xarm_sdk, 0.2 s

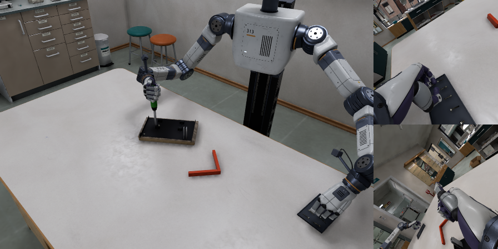R 532 -260 254, 3 100 2, 100 -3 3, 0, tips 54 100 78, 22 34 62, 5 31 67, -11 34 72, -28 43 76. L 634 440 38, -10 -22 -97, -91 41 0, 1, tips 17 -35 107, 19 -58 108, 7 -43 74, -10 -40 66, -21 -39 59. Base. Camera 1403 373 856, -69 -41 -59, -51 86 0
right.set_servo_cartesian([532.4, -259.9, 253.6, 54.2, -88.1, -145.9])
right.set_gripper_position(0)
right.move_thumb(54.1, 100.4, 77.8)
right.move_index(22.4, 33.8, 62.0)
right.move_middle(5.4, 30.6, 66.5)
right.move_ring(-10.7, 33.9, 72.1)
right.move_little(-28.4, 43.2, 75.7)
left.set_servo_cartesian([634.1, 439.8, 37.9, -180.0, -14.0, -114.5])
left.set_gripper_position(9)
left.move_thumb(17.5, -34.9, 106.6)
left.move_index(18.5, -58.5, 108.0)
left.move_middle(6.6, -43.2, 74.4)
left.move_ring(-9.7, -40.0, 65.8)
left.move_little(-21.1, -38.9, 59.3)
base.move(0.0, 0.0, 0.0)

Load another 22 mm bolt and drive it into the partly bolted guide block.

right.set_servo_cartesian([531.7, -259.6, 253.5, 59.9, -88.2, -151.6])
right.move_index(22.4, 35.3, 61.0)
right.move_middle(5.5, 32.8, 62.6)
right.move_ring(-10.9, 35.3, 69.6)
right.move_little(-28.5, 43.4, 74.7)
left.set_servo_cartesian([634.1, 439.7, 37.9, -180.0, -14.0, -114.5])
left.move_thumb(17.5, -34.8, 106.6)
left.move_index(18.9, -58.6, 108.4)
left.move_middle(6.5, -43.5, 73.9)
left.move_ring(-9.7, -40.1, 65.9)
left.move_little(-20.9, -39.3, 59.2)
base.move(0.0, -0.2, 0.0)
